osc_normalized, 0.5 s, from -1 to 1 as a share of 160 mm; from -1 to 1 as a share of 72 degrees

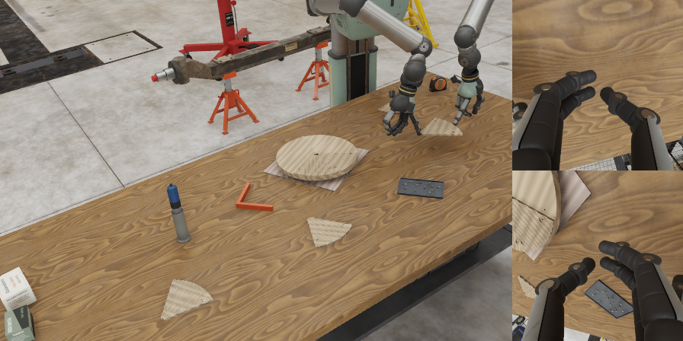R 606 -184 877, 1 -33 -94, -5 94 -33, 5, tips 0 -12 145, 23 11 146, 0 11 147, -23 102 130. L 581 169 861, -1 19 -98, -8 98 19, 5, tips 0 13 145, 23 -11 146, 0 -11 147, -23 -97 134. Base. Camera 2063 -1030 1801, -83 18 -53, 28 95 -11

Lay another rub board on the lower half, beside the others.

[0.316, -0.202, 0.002, -0.003, -0.001, 0.238, 0.91, 0.000, 0.000, 0.000, 0.000, 0.000, 0.000, 0.000, 0.000, 0.000, 0.000, 0.000, 0.000, -0.305, -0.359, -0.001, 0.006, 0.000, 0.235, 0.92, 0.000, 0.000, 0.000, 0.000, 0.000, 0.000, 0.000, 0.000, 0.000, 0.000, 0.000, 0.000, 0.000, 0.000, 0.000]
